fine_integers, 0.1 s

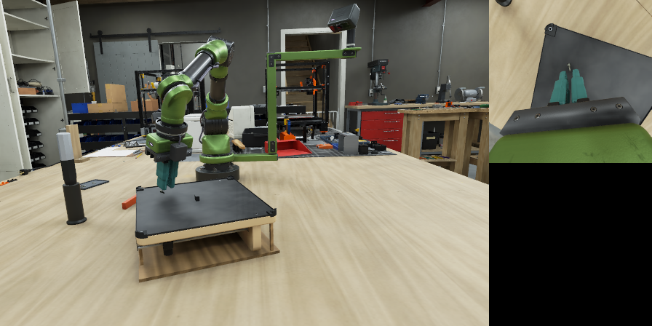R 442 -69 112, -21 -23 -95, -74 67 0, 11. Camera 1141 149 301, -98 -4 -20, -3 100 -3
44174,-6863,11235,11594,-25954,1841,1117

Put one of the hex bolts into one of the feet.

44110,-6909,11190,11559,-26036,1821,1117
